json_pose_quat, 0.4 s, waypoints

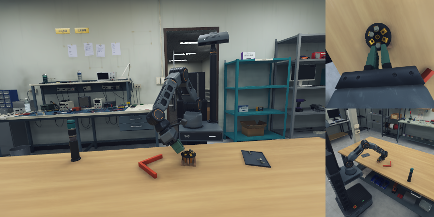R 542 -86 66, 5 58 -81, 100 -8 0, 11. Base. Camera 1251 -54 369, -98 -14 -15, -14 99 -4
{"arm": {"position": [0.542, -0.086, 0.066], "rotation": [0.206, -0.699, -0.647, -0.224], "gripper": 0.011}, "base": [0.000, 0.000, 0.000]}

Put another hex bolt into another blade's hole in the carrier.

{"arm": {"position": [0.542, -0.083, 0.064], "rotation": [0.201, -0.699, -0.649, -0.224], "gripper": 0.008}}
